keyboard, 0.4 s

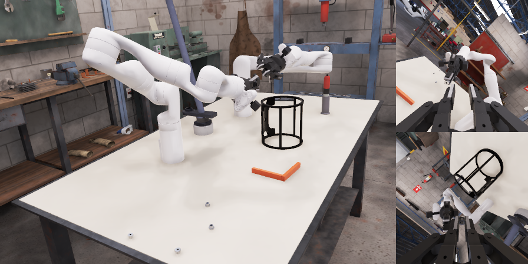R 177 291 1220, 53 28 80, -67 71 20, 10. L 238 242 1335, -55 0 -83, -60 -70 39, 26. Camera 588, -3 34 94, 100 8 0

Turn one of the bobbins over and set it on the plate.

R> d15 r41 w41 i12 l5 x10
